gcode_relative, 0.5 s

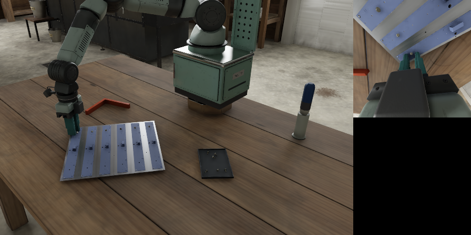R 539 -194 23, 1 0 -100, 85 52 0, 18. Camera 975 748 609, -63 -61 -48, -70 72 0

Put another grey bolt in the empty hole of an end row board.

G91 G1 X-8.7 Y16.6 Z23.6 A0.0 B0.1 C-2.6 S58.1
